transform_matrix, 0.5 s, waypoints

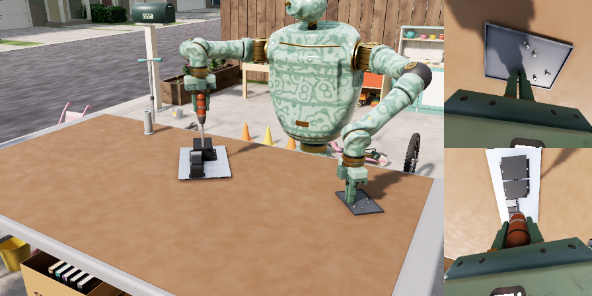R 542 -246 234, 1 1 -100, -71 71 0, 35. L 550 331 16, -1 0 -100, 74 67 -1, 6. Base. Camera 1736 634 662, -77 -51 -37, -54 84 -3
right matrix: -0.705 -0.709 0.010 0.542 -0.709 0.705 0.011 -0.246 -0.015 0.001 -1.000 0.234; gripper: 0.035
left matrix: -0.669 0.743 -0.006 0.550 0.743 0.669 -0.002 0.331 0.003 -0.005 -1.000 0.016; gripper: 0.006
base: 0.000 0.000 0.000

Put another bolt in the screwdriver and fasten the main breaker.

right matrix: -0.705 -0.709 0.010 0.542 -0.709 0.705 0.011 -0.246 -0.014 0.001 -1.000 0.238; gripper: 0.000
left matrix: -0.669 0.743 -0.006 0.544 0.743 0.669 -0.002 0.336 0.002 -0.005 -1.000 0.016
